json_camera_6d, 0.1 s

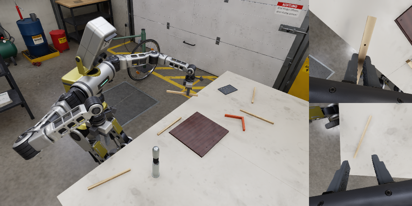R -238 172 901, 0 77 64, 89 29 -35, 44. L 259 -75 1512, -1 77 64, -23 62 -75, 11. Base. Camera 1011, 0 -77 -63
{"right": {"position": [-0.238, 0.172, 0.901], "rotation": [0.454, -0.567, 0.688, 0.891, 0.289, -0.350], "gripper": 0.044}, "left": {"position": [0.259, -0.075, 1.512], "rotation": [0.974, 0.150, -0.172, -0.228, 0.621, -0.750], "gripper": 0.011}, "base": [0.000, 0.000, 0.000]}

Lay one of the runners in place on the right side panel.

{"right": {"position": [-0.245, 0.174, 0.900], "rotation": [0.465, -0.557, 0.688, 0.885, 0.299, -0.356], "gripper": 0.044}, "left": {"position": [0.263, -0.068, 1.503], "rotation": [0.970, 0.160, -0.183, -0.243, 0.618, -0.747], "gripper": 0.000}, "base": [0.000, 0.000, -0.122]}
